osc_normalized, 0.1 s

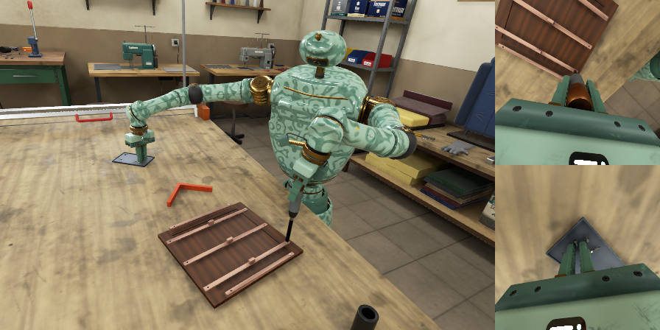R 482 -615 15, 0 0 -100, 97 -23 0, 10. L 637 113 183, -2 -23 -97, -99 10 0, 30. Base. Camera 1309 275 598, -81 -38 -45, -46 89 8

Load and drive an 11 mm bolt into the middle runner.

[0.000, 0.000, 0.000, 0.000, 0.000, 0.000, 0.82, 0.005, -0.009, 0.000, 0.000, 0.000, 0.000, 0.99, 0.000, 0.000, 0.000]
